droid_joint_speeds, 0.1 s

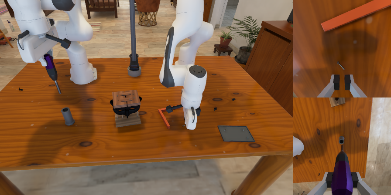R joints -14 -25 16 139 8 64 -87, 479 -335 359, 0 1 -100, 99 -10 0, 32. L joints 35 25 -18 138 25 20 79, 533 252 42, 0 0 -100, -99 11 0, 9. Camera 1118 3 669, -78 6 -63, 7 100 1

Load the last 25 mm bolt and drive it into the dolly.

[0.00, 0.00, 0.00, 0.00, 0.00, 0.00, 0.00, 0.71, 0.19, 0.01, -0.17, 0.00, 0.10, 0.01, 0.58, 0.89]
